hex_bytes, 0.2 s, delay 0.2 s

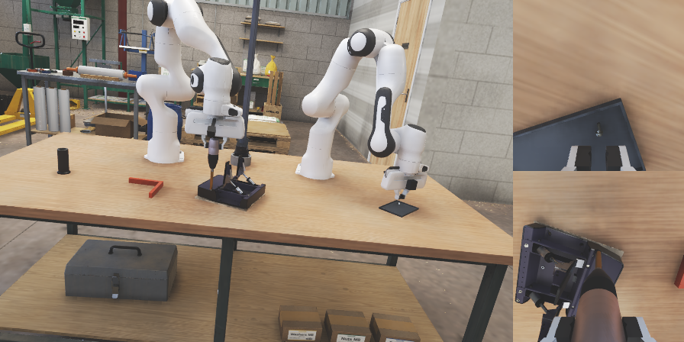R -114 317 1266, 0 100 0, -100 0 3, 37. L 634 488 1423, 0 100 0, 92 0 39, 11. Camera 527, 3 30 95, 99 -10 0

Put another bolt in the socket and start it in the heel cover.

8007FF80B800800800AA5800800800800800800DBC
